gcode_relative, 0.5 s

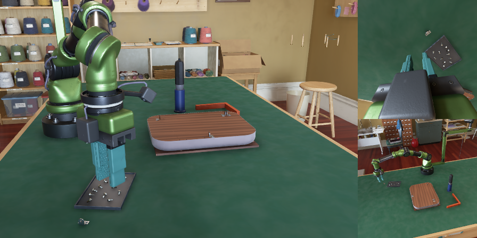R 160 -548 101, 0 0 -100, -65 76 0, 28. Camera 200 -1078 375, 15 94 -32, 99 -16 -1

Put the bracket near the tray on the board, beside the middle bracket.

G91 G1 X-62.1 Y-7.5 Z-23.6 A-0.1 B0.1 C4.1 S28.0
